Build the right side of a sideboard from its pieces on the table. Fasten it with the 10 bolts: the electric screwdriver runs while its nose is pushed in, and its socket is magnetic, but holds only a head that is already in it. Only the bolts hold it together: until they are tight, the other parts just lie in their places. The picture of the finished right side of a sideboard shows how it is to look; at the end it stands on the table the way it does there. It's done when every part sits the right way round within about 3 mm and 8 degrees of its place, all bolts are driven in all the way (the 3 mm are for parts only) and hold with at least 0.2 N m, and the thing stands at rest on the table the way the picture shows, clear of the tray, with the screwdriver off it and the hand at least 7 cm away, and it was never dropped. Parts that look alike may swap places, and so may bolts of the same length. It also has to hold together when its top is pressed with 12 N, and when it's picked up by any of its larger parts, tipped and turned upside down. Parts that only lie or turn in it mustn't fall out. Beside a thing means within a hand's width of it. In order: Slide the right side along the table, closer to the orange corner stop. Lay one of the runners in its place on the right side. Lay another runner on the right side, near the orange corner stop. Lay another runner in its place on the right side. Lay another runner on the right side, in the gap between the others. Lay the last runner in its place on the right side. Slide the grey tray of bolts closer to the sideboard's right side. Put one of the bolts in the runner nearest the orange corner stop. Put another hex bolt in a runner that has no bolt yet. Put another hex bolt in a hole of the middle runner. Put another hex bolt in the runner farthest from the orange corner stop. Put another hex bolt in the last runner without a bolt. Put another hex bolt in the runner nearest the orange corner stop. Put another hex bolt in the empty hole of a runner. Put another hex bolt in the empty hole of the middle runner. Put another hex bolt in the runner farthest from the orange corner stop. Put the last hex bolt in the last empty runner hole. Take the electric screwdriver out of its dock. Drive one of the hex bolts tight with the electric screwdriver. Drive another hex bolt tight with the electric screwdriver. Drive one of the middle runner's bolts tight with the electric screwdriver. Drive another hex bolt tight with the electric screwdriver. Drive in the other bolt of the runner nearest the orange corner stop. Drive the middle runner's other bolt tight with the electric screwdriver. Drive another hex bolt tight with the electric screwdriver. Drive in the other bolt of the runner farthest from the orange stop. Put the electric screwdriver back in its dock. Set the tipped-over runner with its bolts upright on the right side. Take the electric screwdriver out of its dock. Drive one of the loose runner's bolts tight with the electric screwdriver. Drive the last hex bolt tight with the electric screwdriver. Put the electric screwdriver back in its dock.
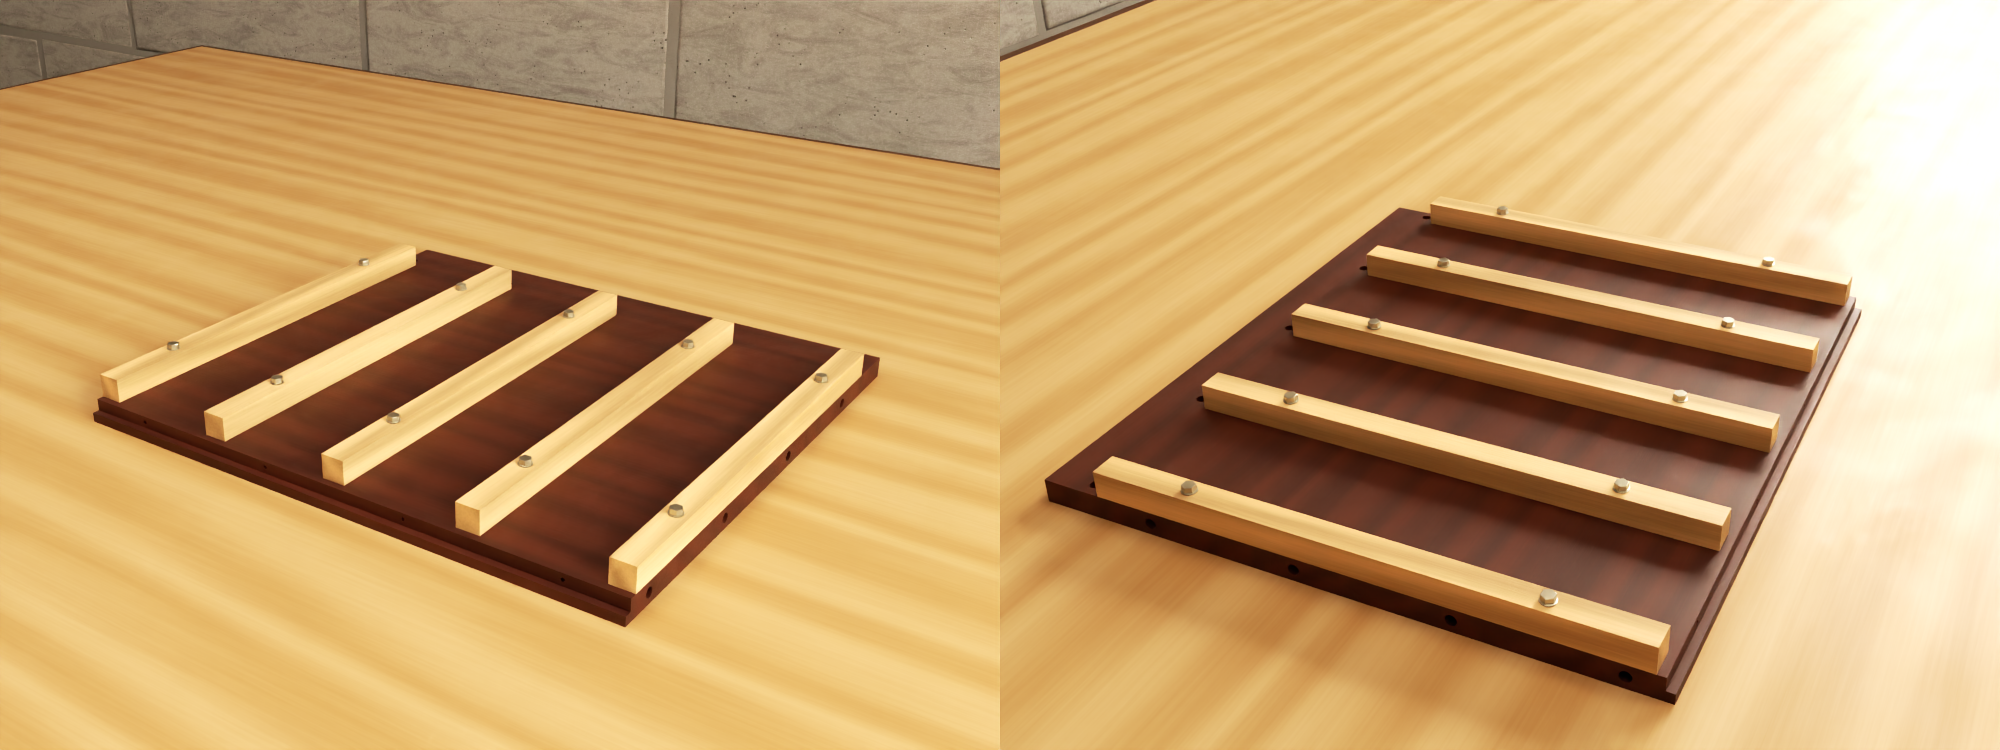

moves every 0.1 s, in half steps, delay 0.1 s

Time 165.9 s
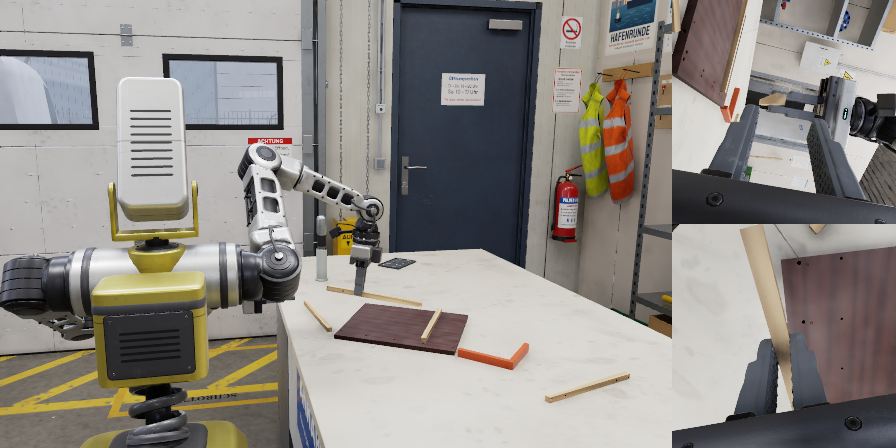C511 R516609580489599499518503598012e458527561 L476606582597501524501400501039e355615544

R475494528503466493500e472496487
R476494527503466493500
R478496524503470493500
R484496520502476494500
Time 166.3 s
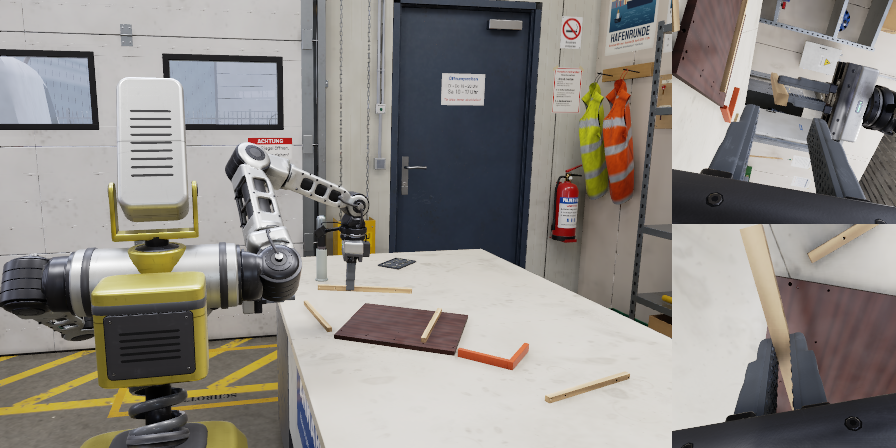C511 R511607586496600499491501600012e452527559 L476606582597501524501400501039e356615544

R489496514501484496500
R492498509500490497500
hold
hold
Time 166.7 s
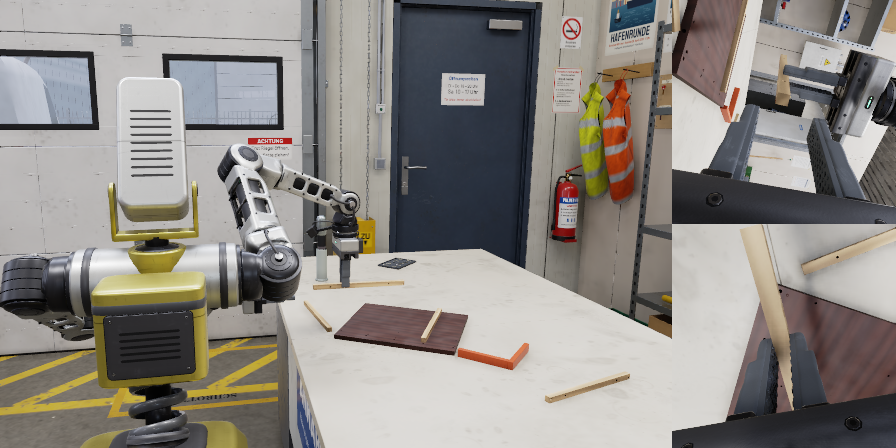C511 R508607590500600500477500597012e448527558 L476606582597501524501400501039e356615544

hold
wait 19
L502500501
L509500502
L517500504
